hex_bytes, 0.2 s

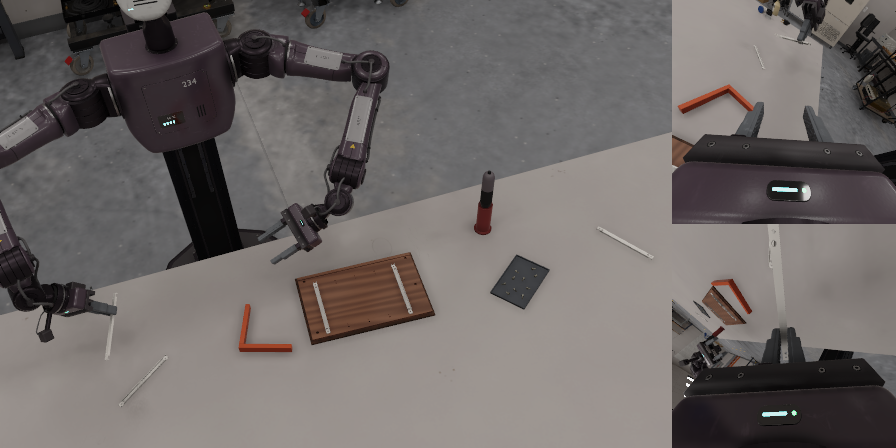R -646 1424 1020, 63 74 25, -78 57 26, 9. L -261 1389 1162, -86 39 -34, -48 -34 81, 56. Base. Camera 2324, -5 75 66, 100 7 0

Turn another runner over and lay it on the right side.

6C26678DC9576F3A27FFF870918858761A2FA0E7CF800800800
